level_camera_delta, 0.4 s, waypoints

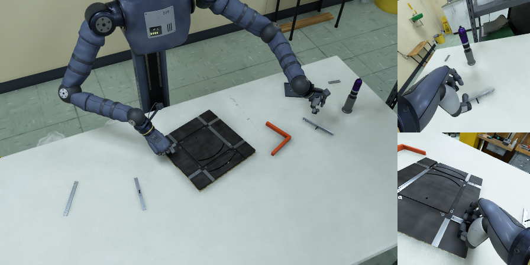R -126 1351 1040, 25 93 28, 62 7 -78, 2, tips 19 35 106, 19 59 108, 7 45 63, -10 43 56, -21 42 51. L 529 1262 1187, 24 95 -19, -63 1 -78, 13, tips 17 -27 107, 17 -66 108, 6 -43 74, -9 -40 66, -21 -39 60. Base. Camera 1369, 0 77 64, 100 0 0

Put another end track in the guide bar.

R502503497499500499499t499500500i500500500m500500501r500499502l500499501 L500500500500500500501t500500500i500500500m500500500l500500500 B500500500
